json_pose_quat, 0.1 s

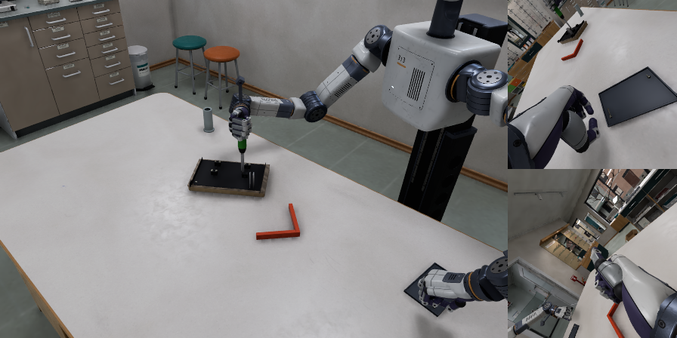R 617 -94 255, -33 94 6, 94 32 5, 0, tips 54 100 78, 22 35 62, 6 29 63, -11 30 68, -28 41 75. L 412 522 47, 0 0 -100, -40 91 0, 1, tips 17 -35 106, 18 -58 108, 7 -44 74, -10 -41 66, -21 -40 60. Base. Camera 1034 867 856, -32 -74 -59, -92 39 0
{"right": {"position": [0.617, -0.094, 0.255], "rotation": [0.582, -0.383, -0.568, -0.438], "gripper": 0.000, "thumb": [0.054, 0.100, 0.078], "index": [0.022, 0.035, 0.062], "middle": [0.006, 0.029, 0.063], "ring": [-0.011, 0.030, 0.068], "little": [-0.028, 0.041, 0.075]}, "left": {"position": [0.412, 0.522, 0.047], "rotation": [0.001, -0.206, 0.978, -0.001], "gripper": 0.001, "thumb": [0.017, -0.035, 0.106], "index": [0.018, -0.058, 0.108], "middle": [0.007, -0.044, 0.074], "ring": [-0.010, -0.041, 0.066], "little": [-0.021, -0.040, 0.060]}, "base": [0.000, 0.000, 0.000]}

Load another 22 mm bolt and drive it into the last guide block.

{"right": {"position": [0.617, -0.094, 0.249], "rotation": [0.586, -0.382, -0.565, -0.438], "index": [0.022, 0.036, 0.061], "middle": [0.005, 0.032, 0.059], "ring": [-0.011, 0.032, 0.064], "little": [-0.028, 0.041, 0.073]}, "left": {"position": [0.413, 0.522, 0.047], "index": [0.018, -0.059, 0.108], "ring": [-0.010, -0.041, 0.065]}}
